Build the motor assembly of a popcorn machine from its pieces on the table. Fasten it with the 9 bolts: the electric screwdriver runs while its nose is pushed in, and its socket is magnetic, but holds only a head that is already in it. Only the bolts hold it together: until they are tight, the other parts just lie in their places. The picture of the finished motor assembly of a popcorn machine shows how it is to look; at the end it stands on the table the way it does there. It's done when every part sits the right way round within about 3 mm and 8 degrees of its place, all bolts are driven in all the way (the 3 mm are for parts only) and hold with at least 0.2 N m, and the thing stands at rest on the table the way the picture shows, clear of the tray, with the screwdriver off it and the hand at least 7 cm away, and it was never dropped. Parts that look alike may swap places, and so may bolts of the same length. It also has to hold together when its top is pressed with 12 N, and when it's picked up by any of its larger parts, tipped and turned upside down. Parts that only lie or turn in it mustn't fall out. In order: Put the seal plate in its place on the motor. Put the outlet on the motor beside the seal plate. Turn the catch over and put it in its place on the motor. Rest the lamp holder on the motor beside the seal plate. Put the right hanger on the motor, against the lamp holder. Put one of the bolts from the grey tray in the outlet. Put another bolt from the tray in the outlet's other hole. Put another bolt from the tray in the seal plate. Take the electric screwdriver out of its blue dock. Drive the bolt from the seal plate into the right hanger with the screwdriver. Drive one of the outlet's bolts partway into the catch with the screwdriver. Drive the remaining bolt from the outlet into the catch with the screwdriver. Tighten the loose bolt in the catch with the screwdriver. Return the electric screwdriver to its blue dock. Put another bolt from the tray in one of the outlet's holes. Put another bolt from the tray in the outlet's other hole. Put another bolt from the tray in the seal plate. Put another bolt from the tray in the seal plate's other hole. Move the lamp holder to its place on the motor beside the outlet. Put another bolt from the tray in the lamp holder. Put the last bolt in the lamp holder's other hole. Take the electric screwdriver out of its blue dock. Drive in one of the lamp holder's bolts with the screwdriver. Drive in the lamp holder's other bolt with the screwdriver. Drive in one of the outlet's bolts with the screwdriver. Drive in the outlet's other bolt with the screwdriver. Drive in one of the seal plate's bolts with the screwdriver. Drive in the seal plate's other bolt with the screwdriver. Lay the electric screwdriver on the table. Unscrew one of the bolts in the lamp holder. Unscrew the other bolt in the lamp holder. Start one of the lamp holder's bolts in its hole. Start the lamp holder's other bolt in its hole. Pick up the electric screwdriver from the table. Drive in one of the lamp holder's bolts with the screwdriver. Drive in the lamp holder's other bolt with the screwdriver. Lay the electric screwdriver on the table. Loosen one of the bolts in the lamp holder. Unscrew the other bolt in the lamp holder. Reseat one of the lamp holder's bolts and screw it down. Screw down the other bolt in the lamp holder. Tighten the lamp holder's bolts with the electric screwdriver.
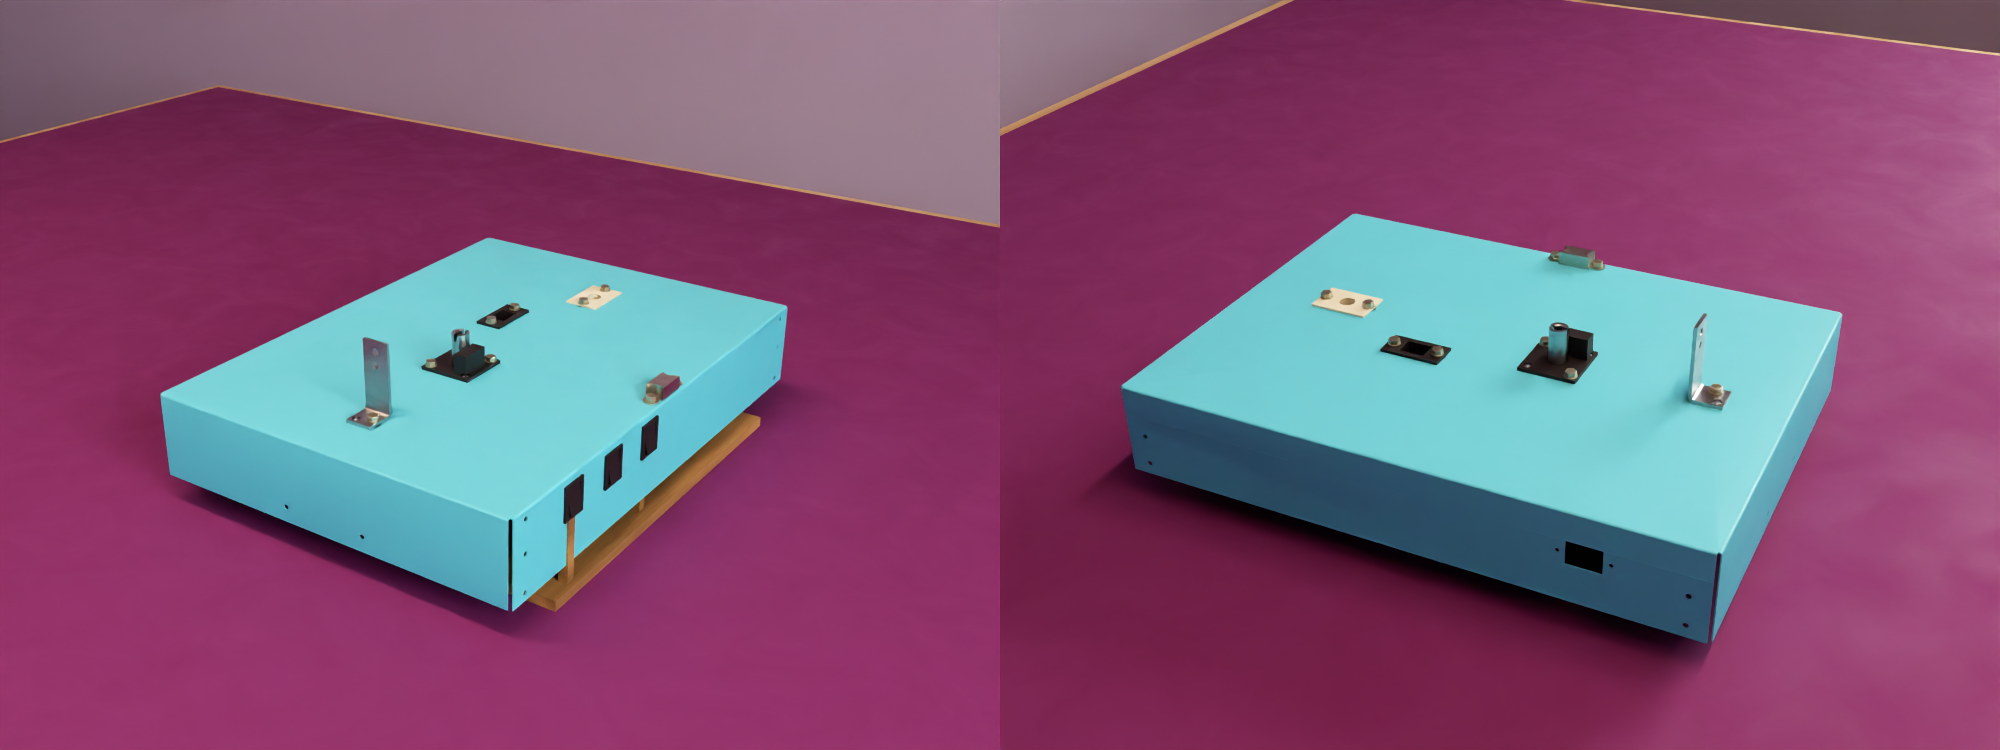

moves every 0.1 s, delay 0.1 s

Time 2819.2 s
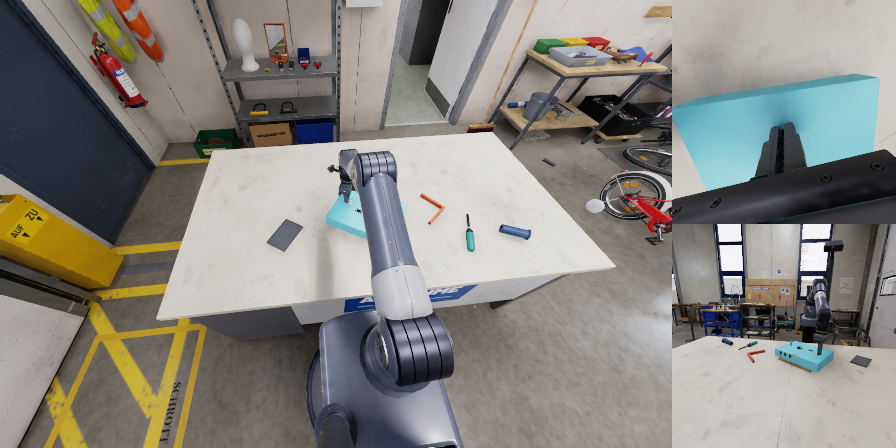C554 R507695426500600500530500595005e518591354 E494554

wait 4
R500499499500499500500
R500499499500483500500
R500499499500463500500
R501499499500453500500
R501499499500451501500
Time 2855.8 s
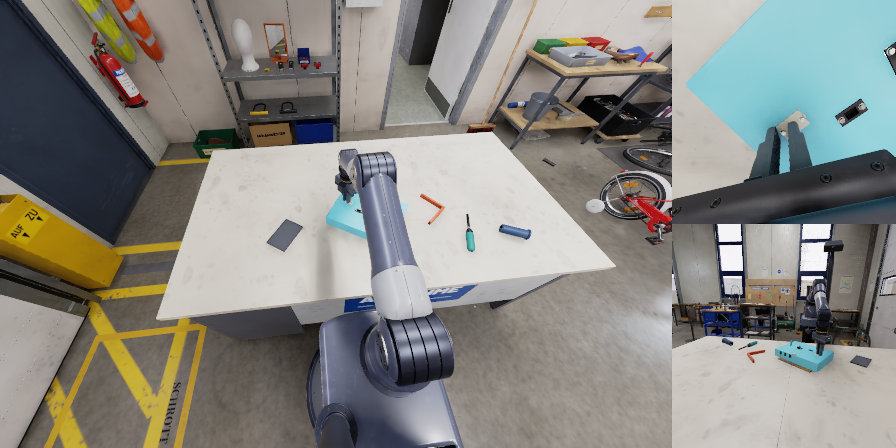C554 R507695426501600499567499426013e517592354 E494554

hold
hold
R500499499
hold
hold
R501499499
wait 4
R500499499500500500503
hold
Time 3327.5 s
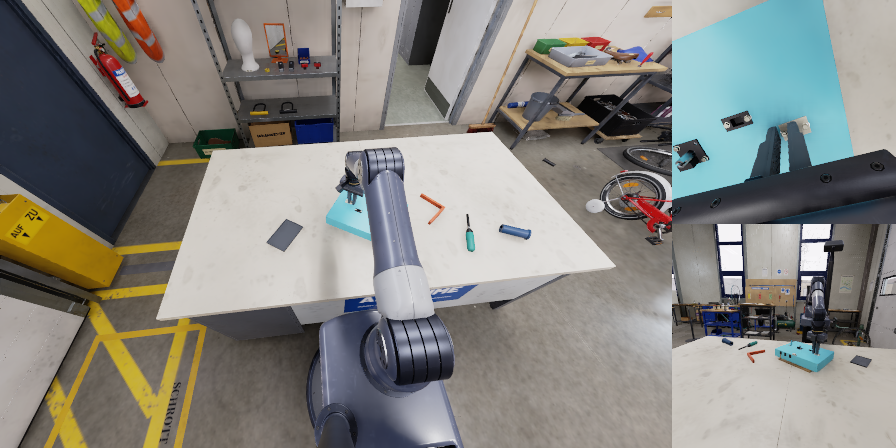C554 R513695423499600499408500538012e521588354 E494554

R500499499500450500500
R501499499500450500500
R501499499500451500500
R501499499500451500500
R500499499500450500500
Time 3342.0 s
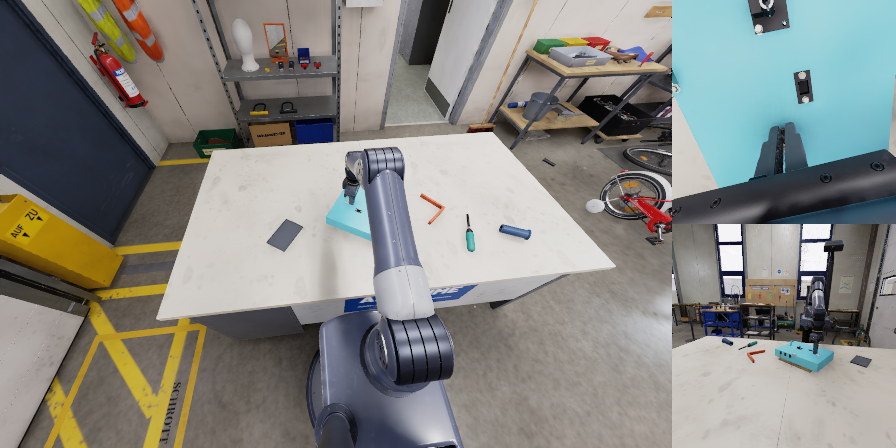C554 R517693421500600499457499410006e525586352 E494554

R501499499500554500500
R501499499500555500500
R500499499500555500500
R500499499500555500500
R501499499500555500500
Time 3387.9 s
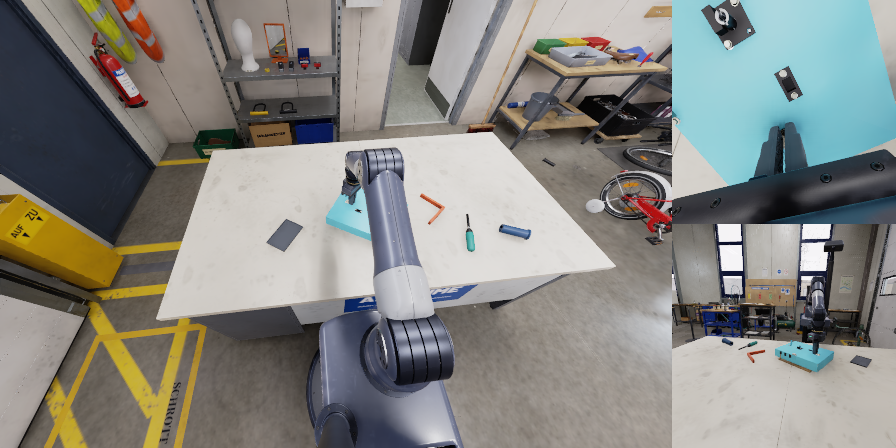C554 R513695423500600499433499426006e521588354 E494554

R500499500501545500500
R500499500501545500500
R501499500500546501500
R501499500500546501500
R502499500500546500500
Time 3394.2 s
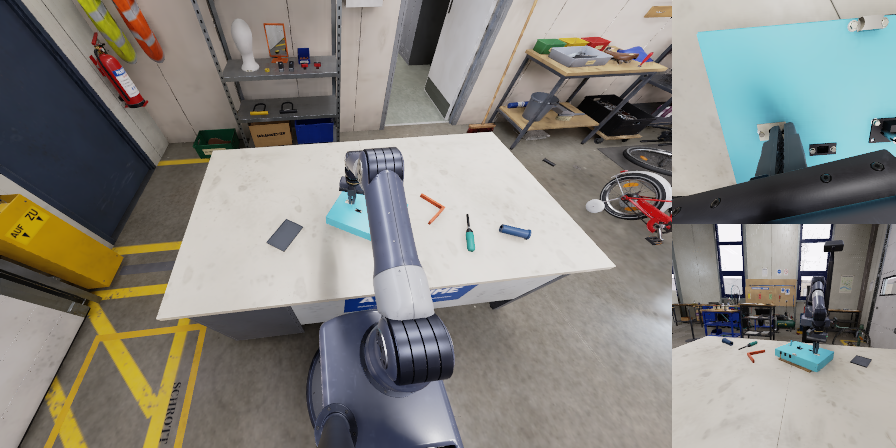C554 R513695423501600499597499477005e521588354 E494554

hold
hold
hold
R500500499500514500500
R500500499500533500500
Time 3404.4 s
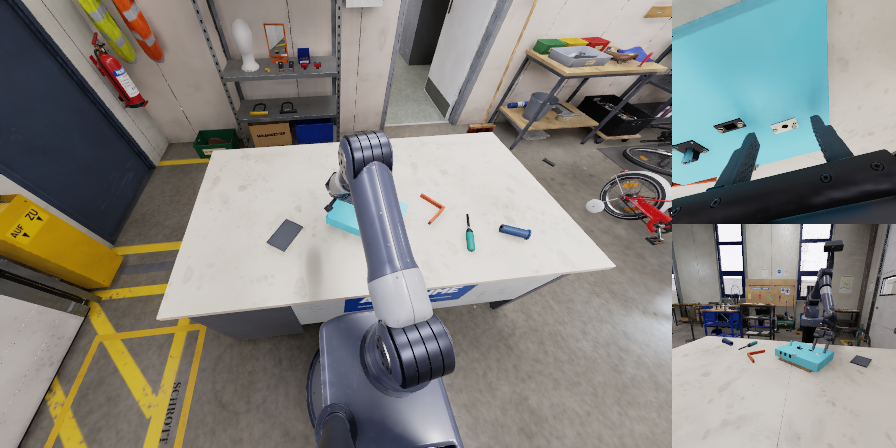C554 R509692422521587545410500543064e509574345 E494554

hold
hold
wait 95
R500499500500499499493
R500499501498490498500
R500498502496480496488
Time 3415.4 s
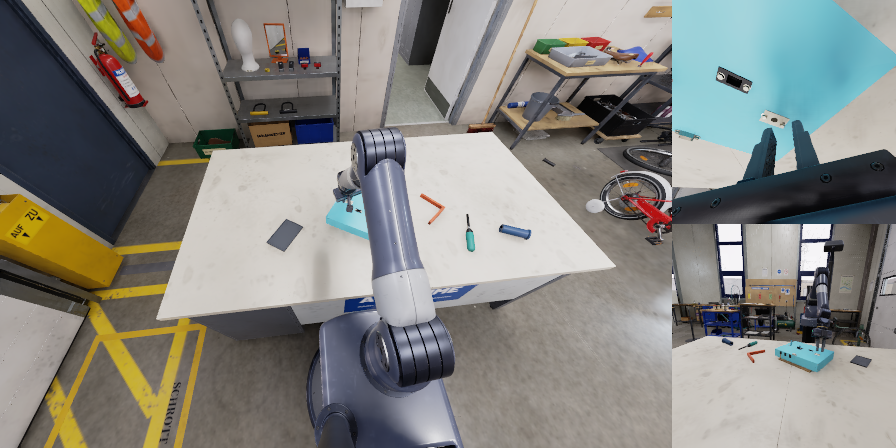C554 R507690424500591542408517464022e516572346 E494554

R499498500496479495500
R499499500496477495500
R499499500496475495500
R500499500496474495500
R501498501496474495500
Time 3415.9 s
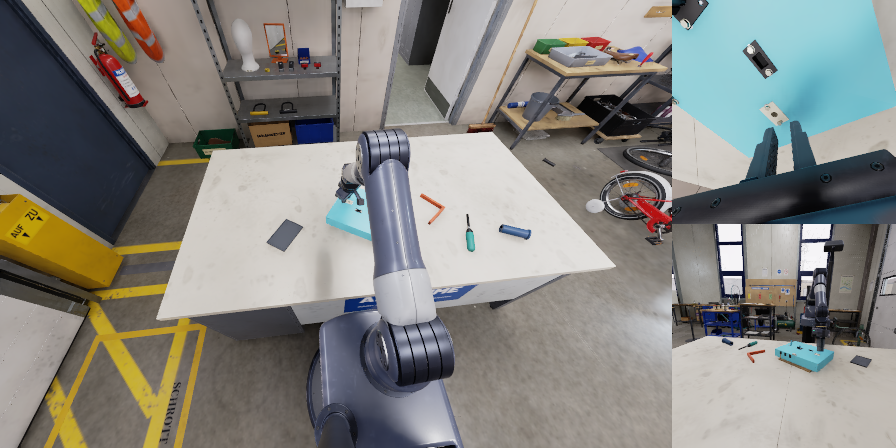C554 R506690424493594533434520428018e518573347 E494554

R500498500496474494503
R500498499496474494500
R501499499496474495497
R502499500496474495500
R501498500496474494500
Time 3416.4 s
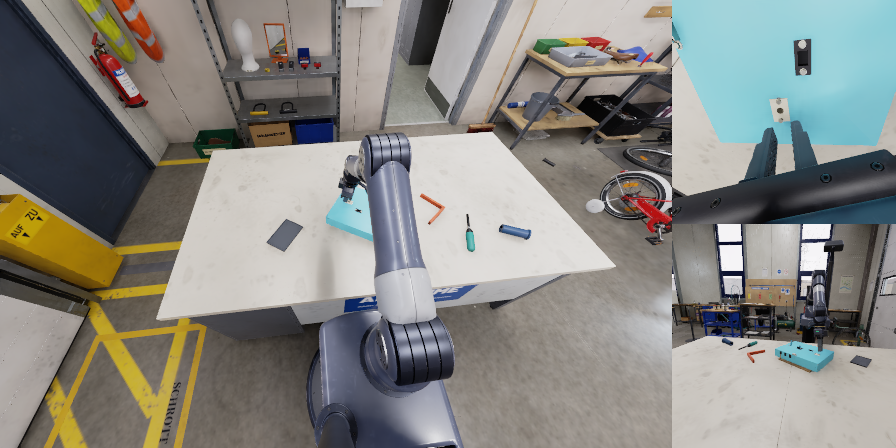C554 R506690425489598519485517403016e520577349 E494554

R500498500496474494500
R501499500495473494500
R502499500495474494500
R501499500496475495500
R501499501496474495500
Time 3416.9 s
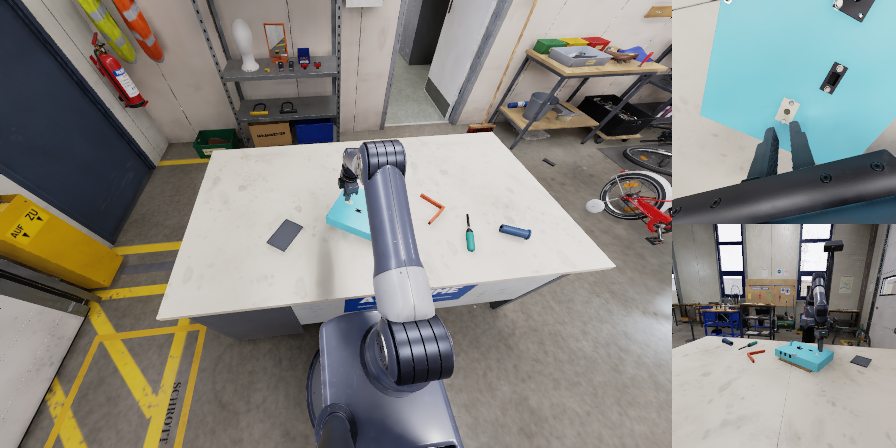C554 R507689425494600506536508407016e519583352 E494554

R502500502496475494500
R502503502497479495500
R501506500498485497500
R501505500499492498500
hold
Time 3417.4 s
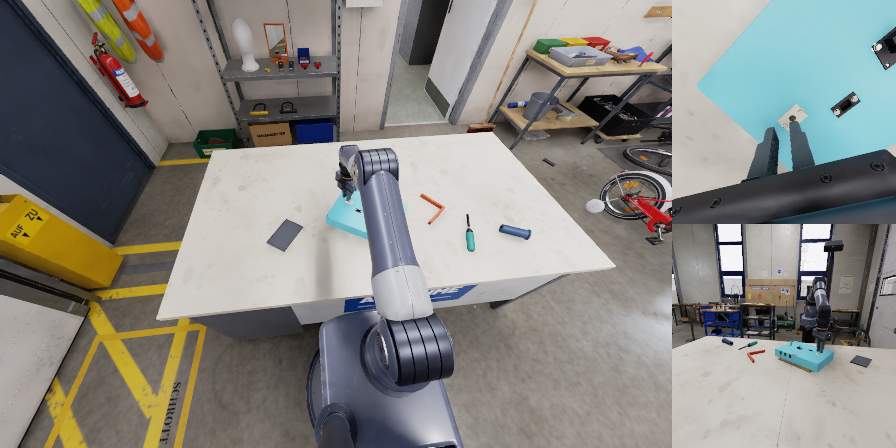C554 R507691426500600499565499424016e518590354 E494554

hold
hold
hold
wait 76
R501499499500498500500
R501501498500495500500
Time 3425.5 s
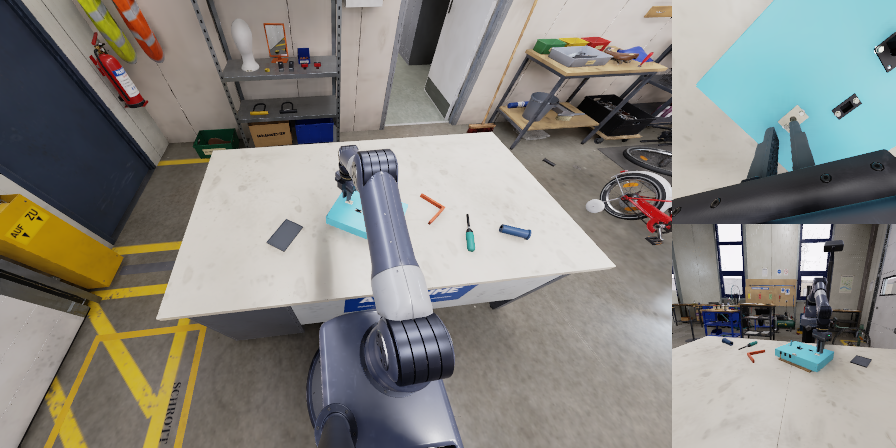C554 R507691426500600499566499425016e518590354 E494554

R501502498500493500500
R500502498500492500500
R500502499500492500500
R500503499500492500500
R501502499500494501500
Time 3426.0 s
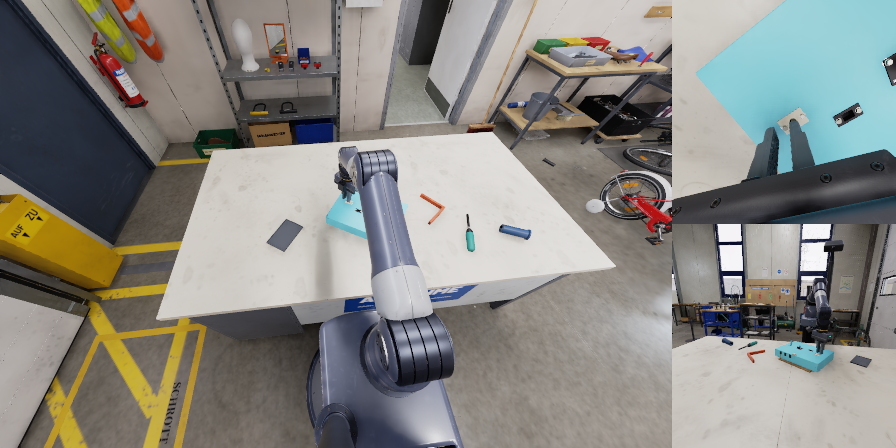C554 R507693426501600499575499434016e517590354 E494554

R501502499500497501500
R501502499
hold
R500500499
R501501499
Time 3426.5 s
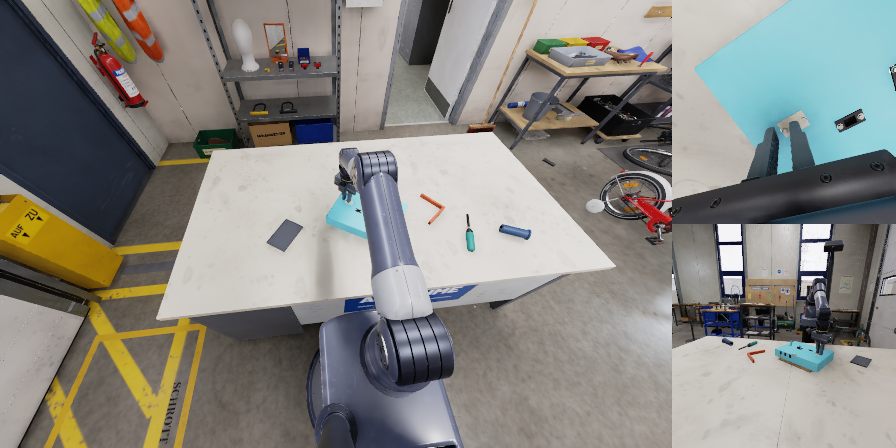C554 R507694426500600499578500437016e518591354 E494554

hold
hold
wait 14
R500499500
R499499500
hold
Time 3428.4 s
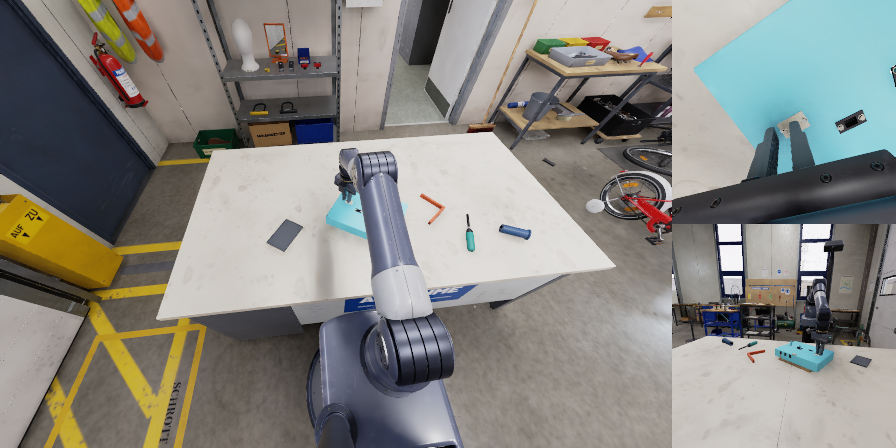C554 R507694426500600499578500437016e518591354 E494554

hold
hold
hold
hold
hold
hold
hold
hold
hold
hold
hold
hold
hold
hold
hold
R501500499
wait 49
R501499499500500500497
hold
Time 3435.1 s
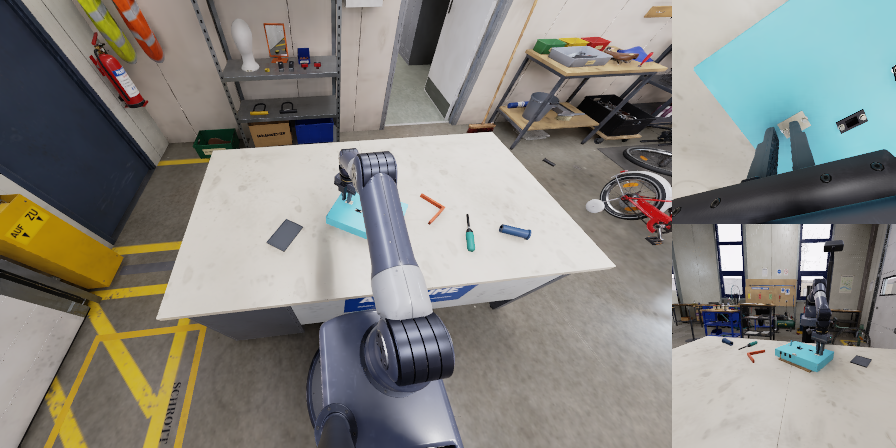C554 R507695426500600499578500437016e518592354 E494554

R500499499500500500497
hold
R500500499500500500497
hold
R501499499500500500497
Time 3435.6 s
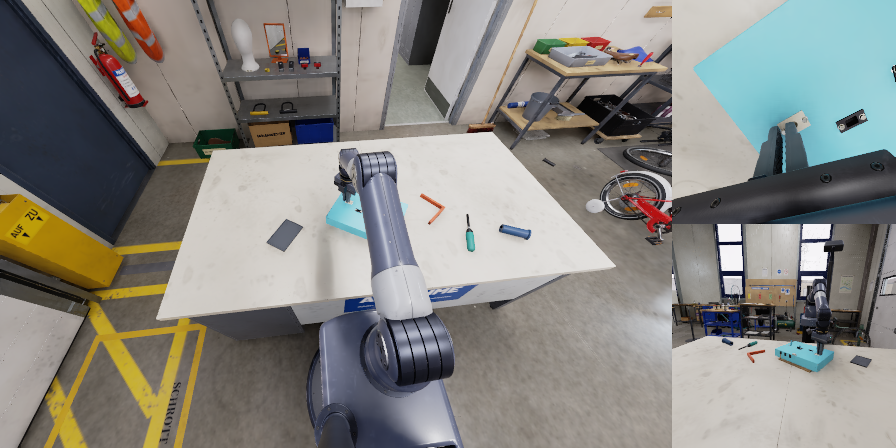C554 R507695426500600499578499437007e518592354 E494554

hold
hold
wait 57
R501500499
R501501499500503500500
R501501499500521500500
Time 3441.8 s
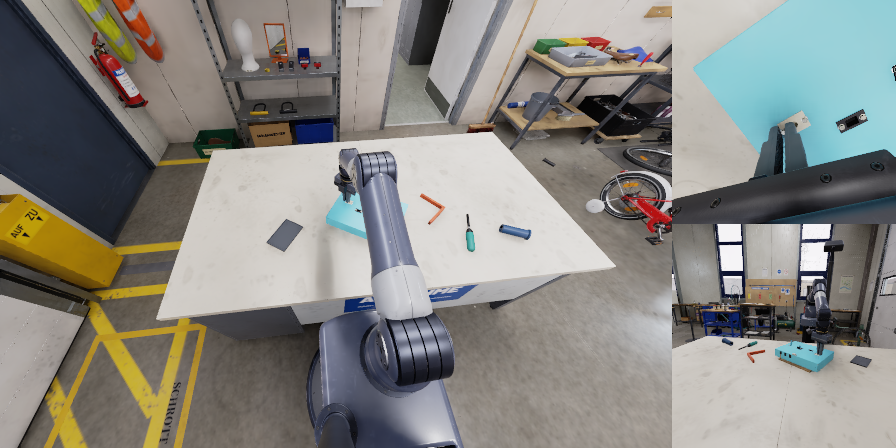C554 R507695426500600499577500437006e518592354 E494554

R501501499500540500500
R501500499500549499500
R501500499500550499500
R501500499500551500500
R501500499500550500500
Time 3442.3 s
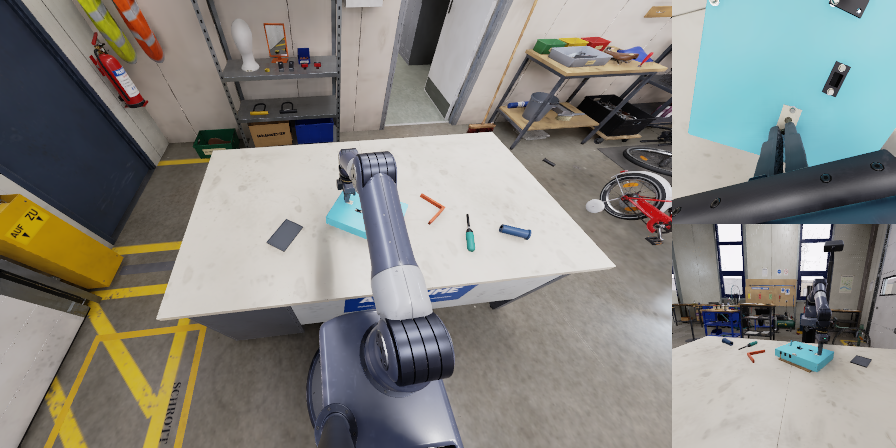C554 R507695426500600499500499400006e518592354 E494554

R501500499500549500500
R501500498500550500500
R501500498500550500500
R501500498500550500500
R501500498499550500500
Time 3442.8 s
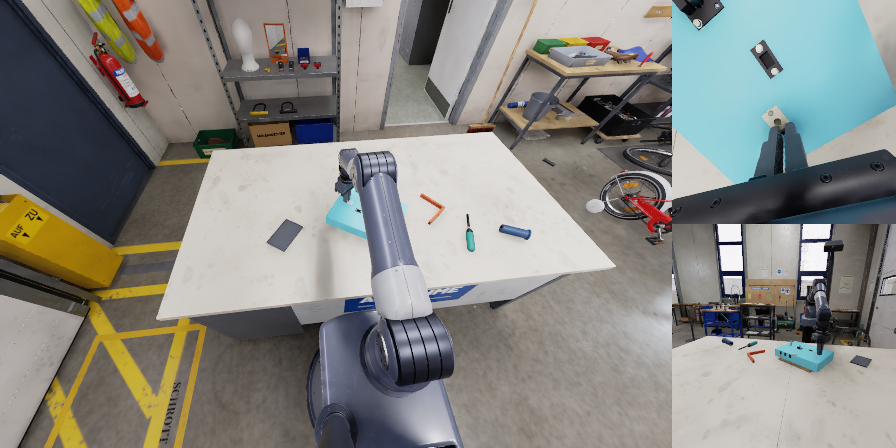C554 R507695426500600500419500442006e518591354 E494554

R501500498499549500500
R500500498500549500500
R500500498500550500500
R500500498500550501500
R500500498500550501500
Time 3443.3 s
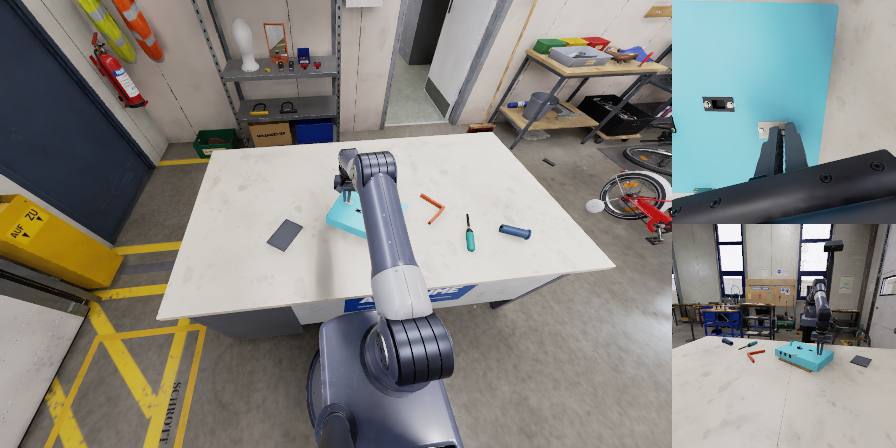C554 R507695426500600500405500532006e518591354 E494554

R500500498500550500500
R500500498499550500500
R499500498499549501500
R499500499500549501500
R500500499500549500500
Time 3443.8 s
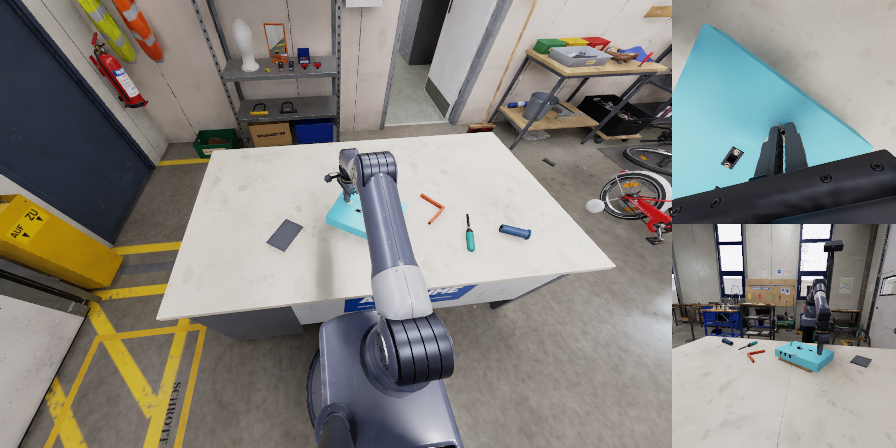C554 R511693424500600499472500596006e521590352 E494554

R500500499500546500500
R500500499500529500500
hold
hold
hold
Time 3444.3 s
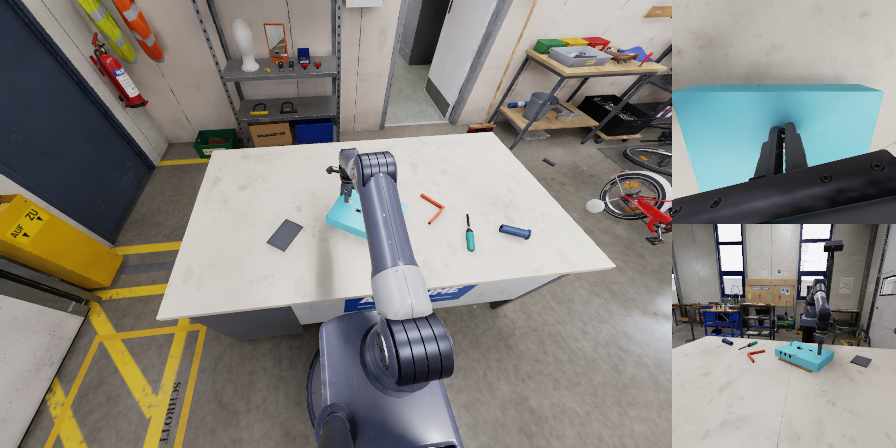C554 R507695426500600499516501599006e518592354 E494554

hold
hold
hold
hold
hold
R500499499
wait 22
R500499498500500500505
hold
hold
hold
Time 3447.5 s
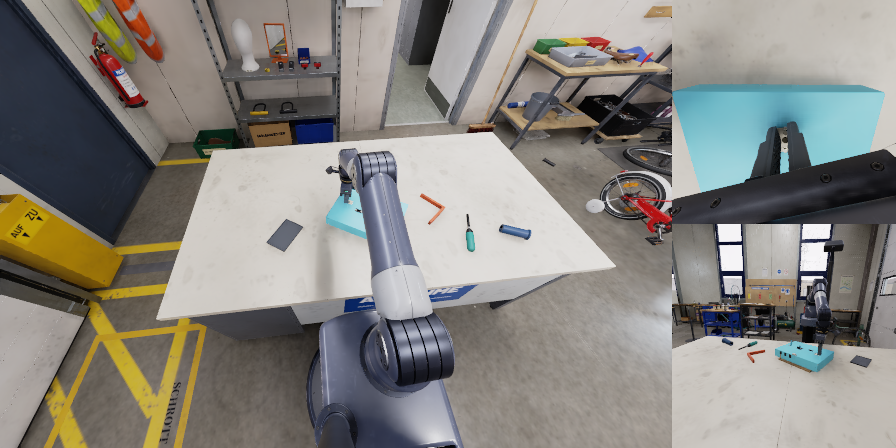C554 R507695425500600499515501599011e517591354 E494554

hold
R501500500
R501501500500489501500
R501501499500469501500
R500499499501455500500
R500499500501451500500
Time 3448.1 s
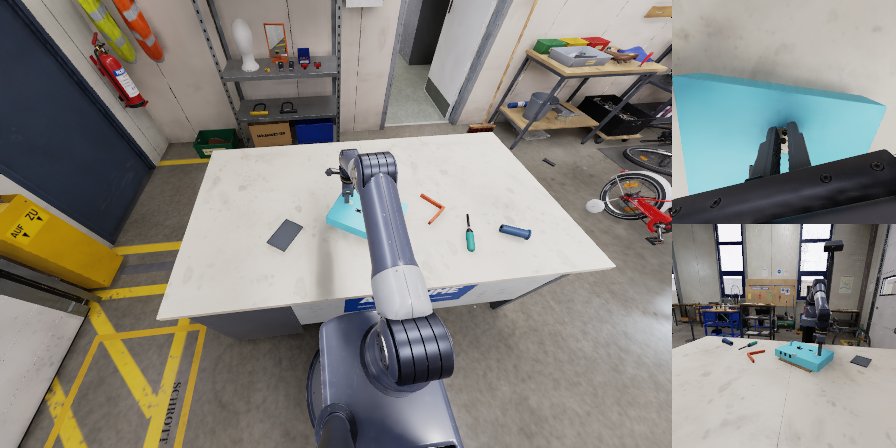C554 R507695425500600499484501599011e518592354 E494554

R500499500500450500500
R501499499500450500500
R501498499500451500500
R501499499500450500500
R500500499500451500500
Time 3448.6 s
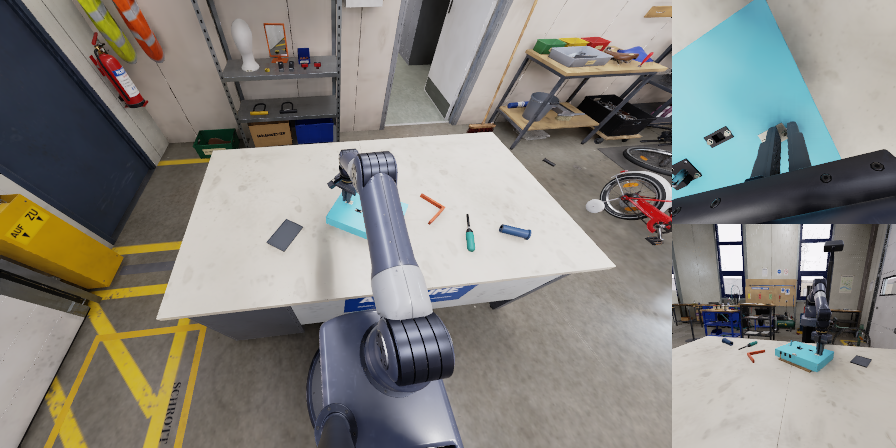C554 R507695426500600499410500544011e518592354 E494554

R500499499500451500500
R500498499500450500500
R500499500500449500500
R500500500500451500500
R500499499500451500500
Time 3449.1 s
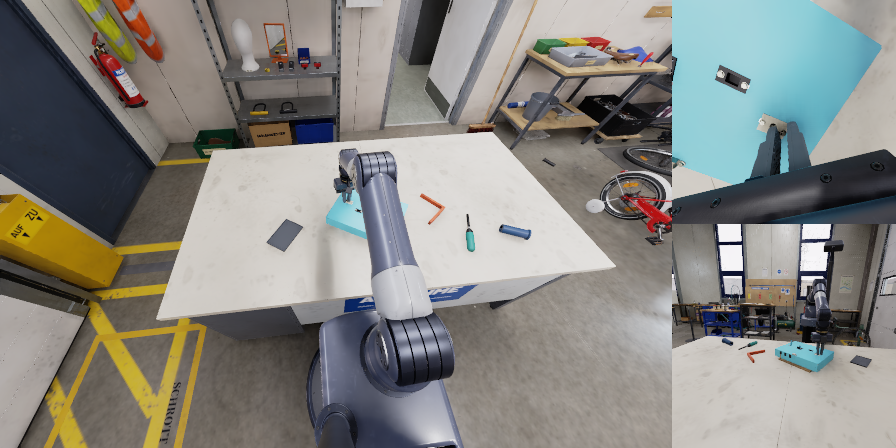C554 R507695426500600499412499452011e517592354 E494554

R501498499500451500500
R501498499500450500500
R501499499500451500500
R500499499500450500500
R500499499500450500500
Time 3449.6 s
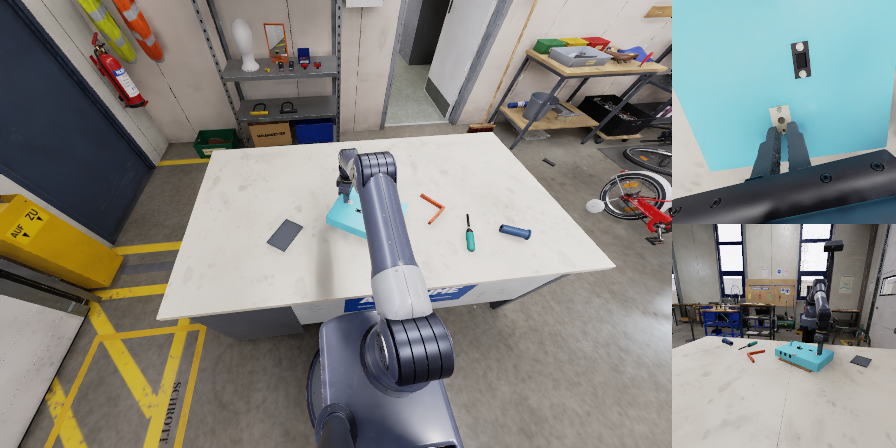C554 R507695426500600499478499402011e517592354 E494554

R501499499500450500500
R501499500500450500500
R501499500500451500500
R501500499500461501500
R501499499500481501500
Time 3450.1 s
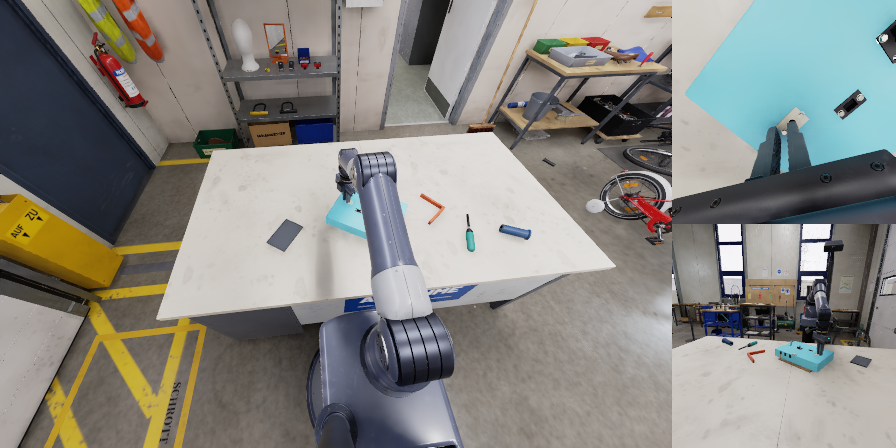C554 R507695426500600499572499430011e518592354 E494554

hold
R500499499501500500500
hold
hold
hold
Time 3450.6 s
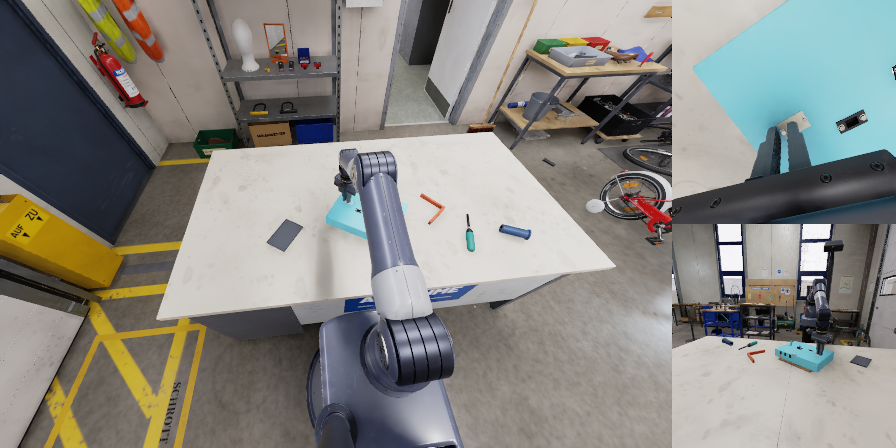C554 R507695426500600500578500437011e518591354 E494554

hold
hold
hold
hold
hold
hold
hold
hold
hold
hold
hold
hold
hold
hold
hold
hold
hold
hold
hold
hold
hold
hold
hold
hold
hold
R501500499
hold
hold
R501499499
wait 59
R500499500
hold
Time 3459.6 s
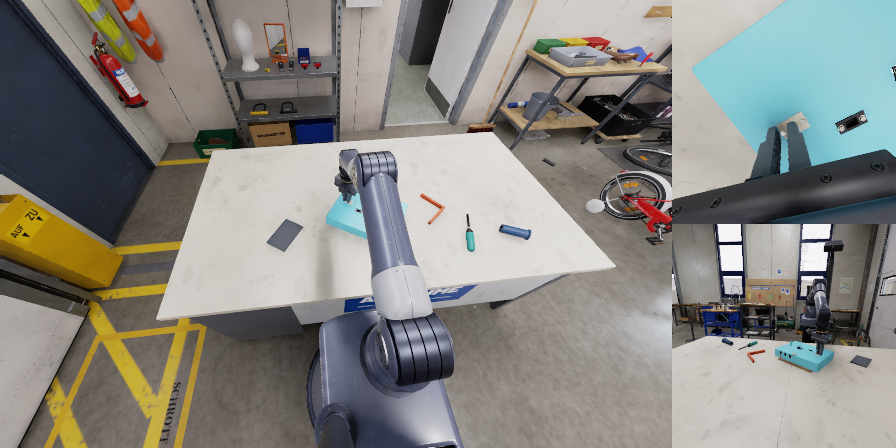C554 R507695426500600500578500437011e518591354 E494554

hold
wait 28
R500500500500501500500
R500500499500510500500
R500499499500521500500
R500499499500527500500
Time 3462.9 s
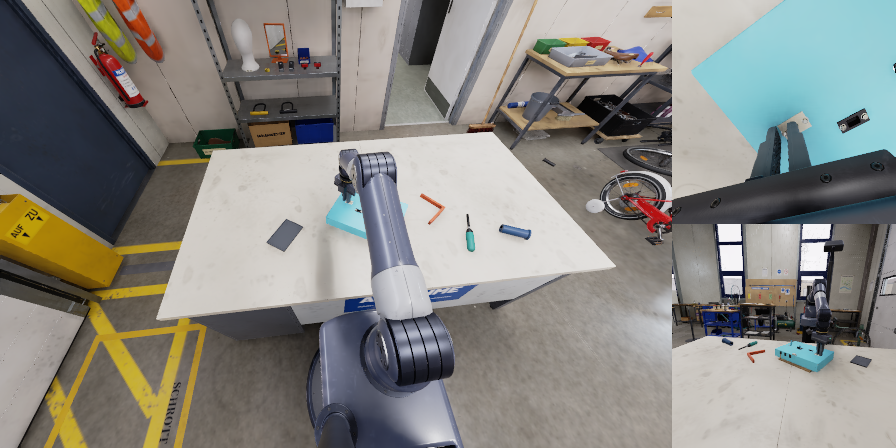C554 R507695426500600499574500432011e518592354 E494554

R500499499500527500500
R500499499500518500500
R501499499500507500500
hold
R501499499500500500489
